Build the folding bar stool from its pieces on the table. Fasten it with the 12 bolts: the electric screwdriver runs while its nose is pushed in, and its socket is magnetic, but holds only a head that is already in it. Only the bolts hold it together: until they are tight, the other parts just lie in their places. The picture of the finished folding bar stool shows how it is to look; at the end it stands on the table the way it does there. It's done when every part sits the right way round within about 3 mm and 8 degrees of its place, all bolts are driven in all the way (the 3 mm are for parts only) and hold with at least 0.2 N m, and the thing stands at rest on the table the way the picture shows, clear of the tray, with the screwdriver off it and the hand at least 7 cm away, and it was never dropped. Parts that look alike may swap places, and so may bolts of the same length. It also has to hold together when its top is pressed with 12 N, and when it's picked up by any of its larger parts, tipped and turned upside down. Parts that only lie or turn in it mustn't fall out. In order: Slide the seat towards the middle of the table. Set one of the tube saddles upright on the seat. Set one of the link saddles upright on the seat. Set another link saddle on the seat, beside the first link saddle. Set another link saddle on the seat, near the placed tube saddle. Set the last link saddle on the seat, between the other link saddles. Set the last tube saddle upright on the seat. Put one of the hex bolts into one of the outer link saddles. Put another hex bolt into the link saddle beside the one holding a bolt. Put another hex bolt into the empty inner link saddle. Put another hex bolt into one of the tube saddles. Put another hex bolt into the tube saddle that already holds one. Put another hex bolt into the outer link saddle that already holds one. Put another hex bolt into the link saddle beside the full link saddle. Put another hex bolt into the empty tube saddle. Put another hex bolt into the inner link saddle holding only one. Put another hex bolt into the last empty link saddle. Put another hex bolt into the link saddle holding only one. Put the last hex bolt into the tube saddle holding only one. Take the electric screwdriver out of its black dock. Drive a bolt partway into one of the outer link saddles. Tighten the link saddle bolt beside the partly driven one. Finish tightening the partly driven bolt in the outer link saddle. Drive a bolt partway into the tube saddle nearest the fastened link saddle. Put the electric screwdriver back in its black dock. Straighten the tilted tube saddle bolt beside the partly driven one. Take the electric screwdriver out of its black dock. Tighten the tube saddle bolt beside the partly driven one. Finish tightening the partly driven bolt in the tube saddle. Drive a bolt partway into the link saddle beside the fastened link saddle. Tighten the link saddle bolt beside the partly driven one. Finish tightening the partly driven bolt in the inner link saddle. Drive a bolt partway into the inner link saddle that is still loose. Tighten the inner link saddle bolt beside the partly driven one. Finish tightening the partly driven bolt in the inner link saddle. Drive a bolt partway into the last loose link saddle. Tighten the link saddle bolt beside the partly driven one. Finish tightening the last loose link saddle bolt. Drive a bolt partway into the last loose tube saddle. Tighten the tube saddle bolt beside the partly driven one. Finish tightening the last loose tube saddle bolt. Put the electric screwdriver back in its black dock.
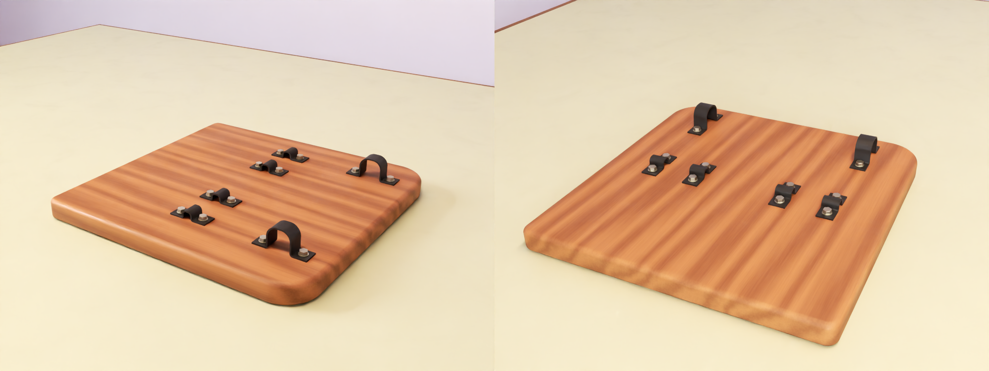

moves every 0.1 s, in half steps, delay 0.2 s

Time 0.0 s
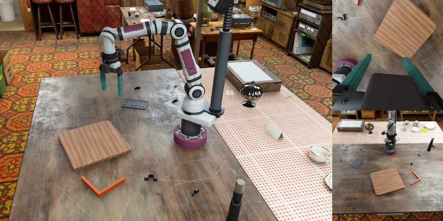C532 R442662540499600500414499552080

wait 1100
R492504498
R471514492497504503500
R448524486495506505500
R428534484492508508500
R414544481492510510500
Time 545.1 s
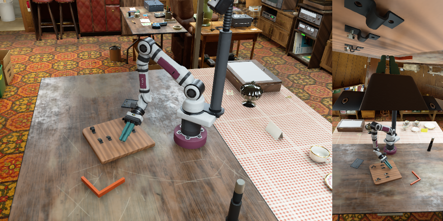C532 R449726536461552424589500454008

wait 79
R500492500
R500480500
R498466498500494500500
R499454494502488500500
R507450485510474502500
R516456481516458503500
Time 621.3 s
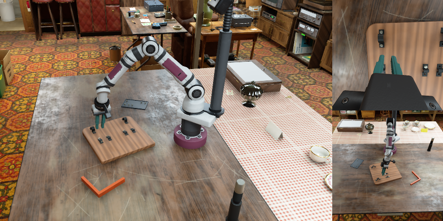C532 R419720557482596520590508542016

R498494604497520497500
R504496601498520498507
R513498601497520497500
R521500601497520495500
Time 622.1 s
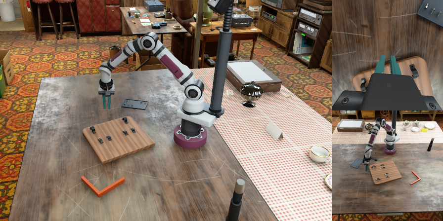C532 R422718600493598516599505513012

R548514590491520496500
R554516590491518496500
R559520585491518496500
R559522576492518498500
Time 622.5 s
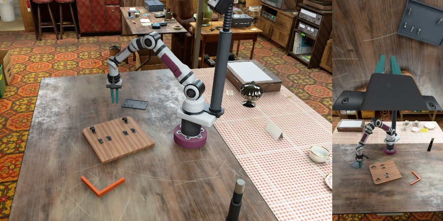C532 R431721619497600510600503499012

R557526566492518498500
R550532552492514498500
R532538532
R513538515498504500500
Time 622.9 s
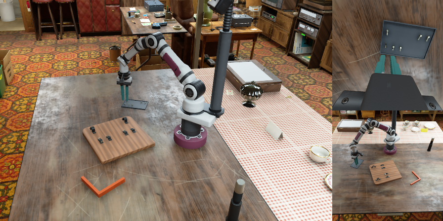C532 R443726635500600502599501486012

R505524505
R502508500
hold
hold
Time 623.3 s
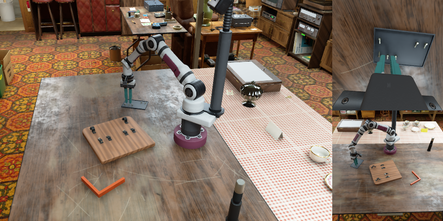C532 R446732638500600500599500483012

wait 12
R500502500
R498512500500496500500
R496522501500494500500
R496524501500494500500
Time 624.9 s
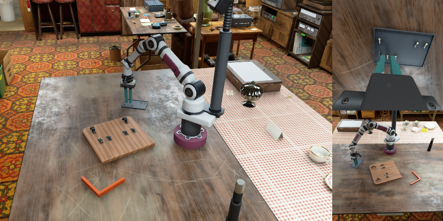C532 R446732637500600500599500483012

R498520500
R500512500
hold
hold
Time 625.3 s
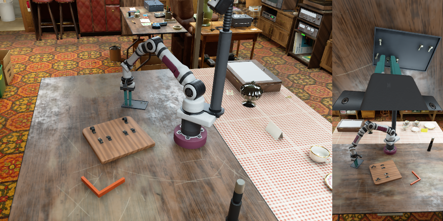C532 R446736638500600500599500487012

hold
hold
hold
hold
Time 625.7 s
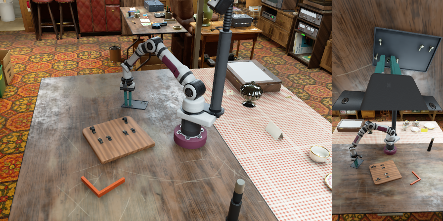C532 R446736638500600500599500487012

R500504500500500500488
hold
hold
hold
hold
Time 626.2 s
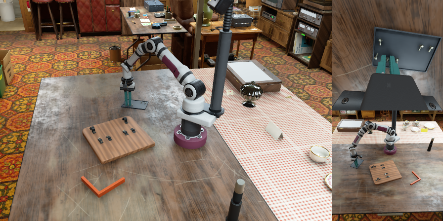C532 R446736638500600501599500487008

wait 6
R500498500
R500490500
R500484500
R498480500
R498486500
hold
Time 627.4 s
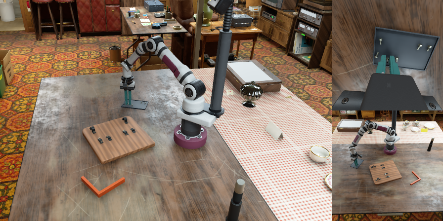C532 R446734638500600501599500487008

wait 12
R500498500
R502488500
R500478498
R494468490502502500500
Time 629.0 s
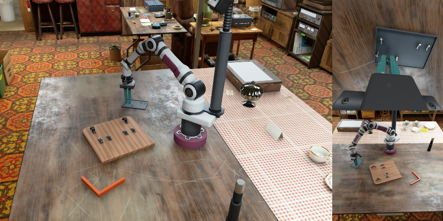C532 R445733637500600500599500487008

R483462474502504500500
R468464450502506502500
R456472429501508504500
R453478414501510504500
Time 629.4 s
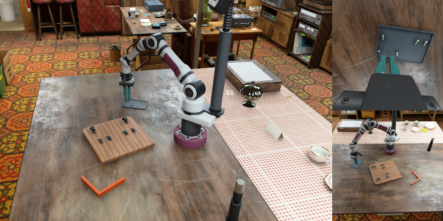C532 R444727635500600502599501486008

R457478407499510504500
R461478406499510506500
R466480402499510506500
R474486402497510503500
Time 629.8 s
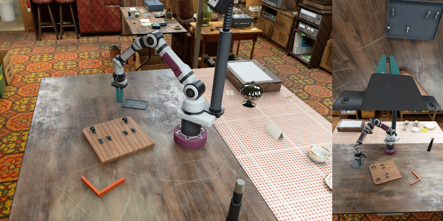C532 R435721618497600504598504479008

R481490398497510503500
R490492395495512503500
R499494393495512503500
R505496393496510501500
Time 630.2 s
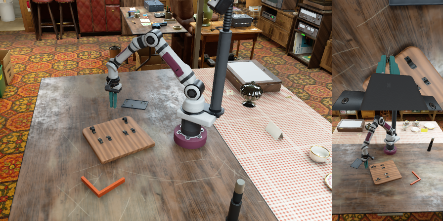C532 R429718598494600505596507472008

R509496393494510501500
R517500395494512499500
R522504398494512499500
R532506401495512497500
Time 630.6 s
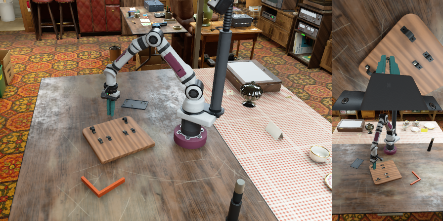C532 R430717576493600503593508464008

R542508403495512495500
R551514407495512495500
R558520414495512493500
R557528428498510491500
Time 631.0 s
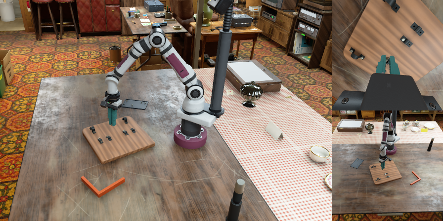C532 R436718555494600502590506456008

R551536446498508491500
R536542467
R518540485498502498500
R507526495
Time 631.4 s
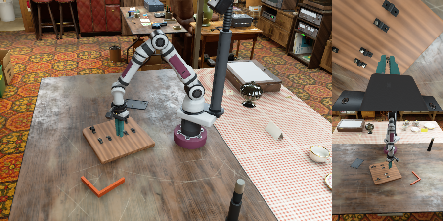C532 R447723540499600501586502450008

hold
hold
hold
hold
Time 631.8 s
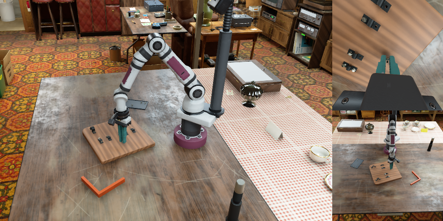C532 R450729538500600501586500449008

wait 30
R500502500
R500510500
R500516500
R500512500
hold
R500502500
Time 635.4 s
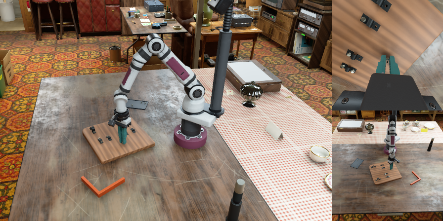C532 R450731538500600501586500449008

hold
hold
R500500500500500500514
R500500500500500500505
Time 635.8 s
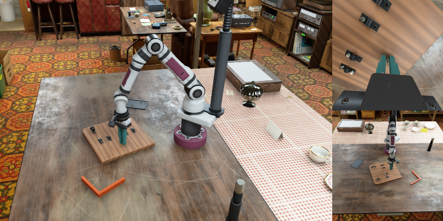C532 R450731538500600501586500449008

hold
hold
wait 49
R500496500
R500490500
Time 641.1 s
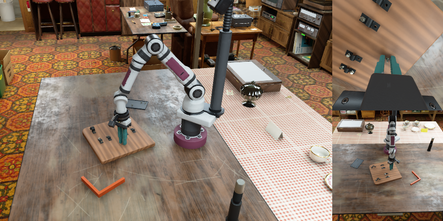C532 R450731538500600501586500449013

R502478502498500500500
R503462507494498499500
R510458510489496495500
R519462514481492492500
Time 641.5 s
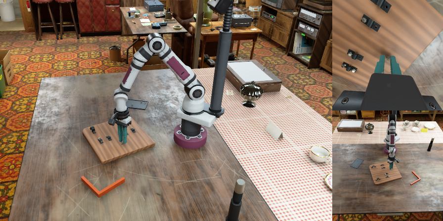C532 R450728538500600500586500449013

R528470514473490492500
R530474511469490493500
R530476503466490497500
R530476494463488500500
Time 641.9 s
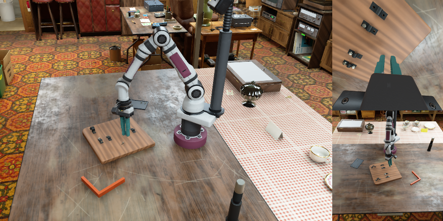C532 R455720541505599484589489455013

R525478489460490504500
R519482488459492507500
R513484487459496511500
R509488488460498516500
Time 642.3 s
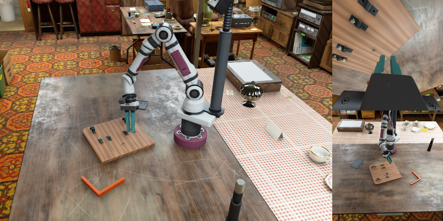C532 R460715539505591458592479466013

R500492490460504522500
R491498494464508525500
R483506502467514528500
R475514513473518531500
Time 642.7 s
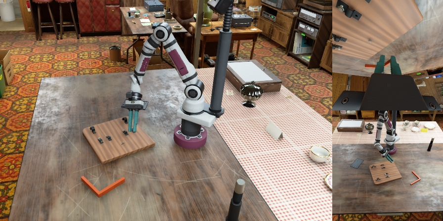C532 R461713537494574433594482471013

R470526524479524530500
R469540528486526526500
R473548523492522519500
R480548506497512512500
